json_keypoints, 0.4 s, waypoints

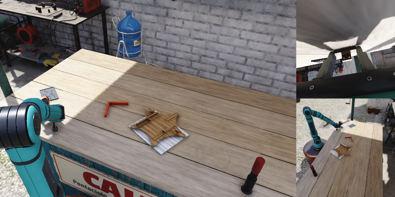R 458 410 777, 27 77 -58, -94 33 0, 47. Base. Camera -267 -566 1732, 73 32 -61, 41 -91 2
{"arm": {"points": [425.9, 317.6, 846.7, 489.8, 398.5, 776.7, 426.6, 420.6, 776.6]}, "base": [0.0, 0.0, 0.000]}

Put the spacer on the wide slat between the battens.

{"arm": {"points": [425.7, 316.8, 849.2, 488.3, 398.4, 779.6, 427.9, 419.5, 779.5]}}
